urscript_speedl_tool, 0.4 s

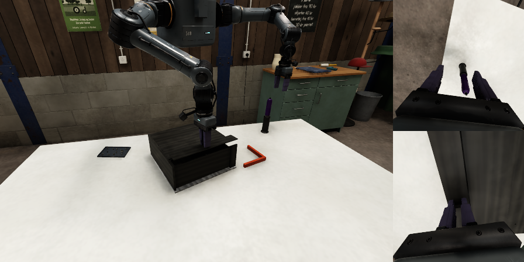R 29 413 682, 3 100 -7, -50 8 86, 17. L 506 313 1154, 0 100 0, 27 0 -96, 68. Base. Camera 581, -1 46 89, 100 2 0

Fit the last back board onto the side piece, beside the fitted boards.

speedl(in_tool([-0.001, 0.003, 0.026, 0.00, 0.00, 0.00]), a=5) # right
rq_move(255) # right
speedl(in_tool([0.000, 0.000, 0.000, 0.00, 0.00, 0.00]), a=5) # left
rq_move(71) # left
set_base([0.000, 0.000, 0.000])
